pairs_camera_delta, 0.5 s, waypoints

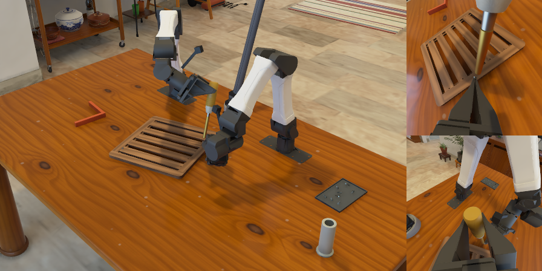R 34 -158 1705, 83 56 5, -10 23 -97, 31. L 4 30 1736, -51 31 81, 86 16 48, 1. Camera 1026, -2 -84 -54

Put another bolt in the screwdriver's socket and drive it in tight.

R: position x=+0 y=+5 z=-1 rotation rx=-0.1 ry=+0.1 rz=+0.1 grip=-10 | L: position x=+0 y=+0 z=+0 grip=-1
